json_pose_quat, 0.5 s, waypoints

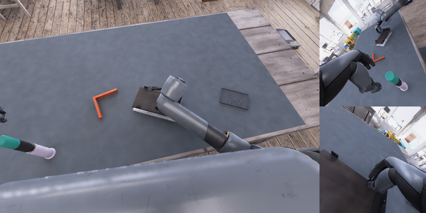R 499 -117 64, -1 1 -100, 92 -38 -1, 8, tips 17 35 123, 25 60 124, 6 59 125, -13 41 59. L 325 475 280, 0 0 -100, -58 82 0, 55, tips 17 -11 123, 27 -82 125, 6 -83 124, -16 -83 121. Base. Camera 113 -8 690, 45 -6 -89, -12 -99 0
{"right": {"position": [0.499, -0.117, 0.064], "rotation": [0.008, -0.832, -0.555, 0.000], "gripper": 0.008, "thumb": [0.017, 0.035, 0.123], "index": [0.025, 0.060, 0.124], "middle": [0.006, 0.059, 0.125], "ring": [-0.013, 0.041, 0.059]}, "left": {"position": [0.325, 0.475, 0.280], "rotation": [0.001, -0.303, 0.953, -0.001], "gripper": 0.055, "thumb": [0.017, -0.011, 0.123], "index": [0.027, -0.082, 0.125], "middle": [0.006, -0.083, 0.124], "ring": [-0.016, -0.083, 0.121]}, "base": [0.000, 0.000, 0.000]}

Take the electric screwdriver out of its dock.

{"right": {"position": [0.497, -0.121, 0.082], "gripper": 0.010, "thumb": [0.017, 0.033, 0.124], "index": [0.024, 0.060, 0.125], "middle": [0.006, 0.060, 0.124], "ring": [-0.013, 0.040, 0.066]}, "left": {"rotation": [0.002, -0.303, 0.953, -0.001], "gripper": 0.056, "thumb": [0.016, -0.010, 0.123]}}
